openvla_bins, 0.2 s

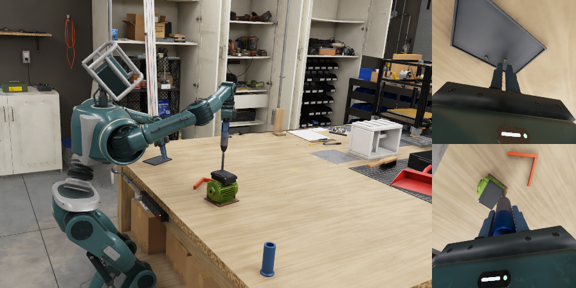R 41 -47 1935, -6 96 28, 1 -28 96, 35. L -298 70 2452, 18 96 22, 25 -26 93, 8. Base. Camera 795, 6 -96 -28

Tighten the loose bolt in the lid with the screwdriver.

127 128 128 125 193 147 0 128 128 128 128 128 128 21 128 128 128
